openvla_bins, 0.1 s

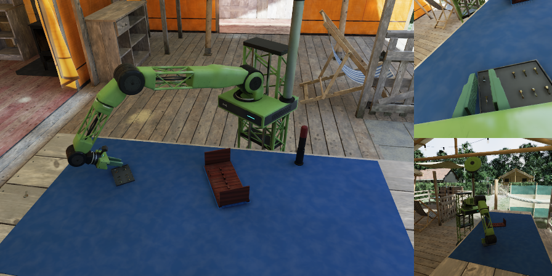R -458 135 1722, 77 20 60, 45 49 -75, 24. Base. Camera 1097, -3 -83 -56

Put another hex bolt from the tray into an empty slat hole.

128 129 129 129 129 128 59 128 128 128
